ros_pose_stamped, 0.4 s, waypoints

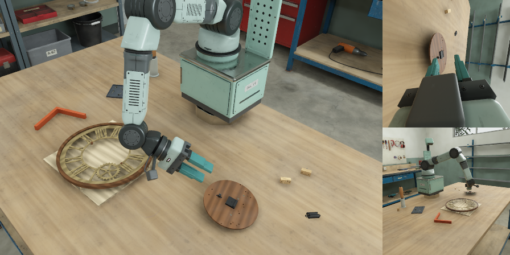R 368 254 100, -49 73 -47, -23 41 88, 40. Camera 889 698 791, -57 -54 -62, -70 71 2
pose: {position: {x: 0.3675, y: 0.2537, z: 0.1004}, orientation: {x: 0.232, y: -0.826, z: -0.489, w: 0.157}}
gripper: {position: 0.0399}

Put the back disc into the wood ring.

pose: {position: {x: 0.3551, y: 0.2785, z: 0.1049}, orientation: {x: 0.405, y: -0.831, z: -0.320, w: 0.209}}
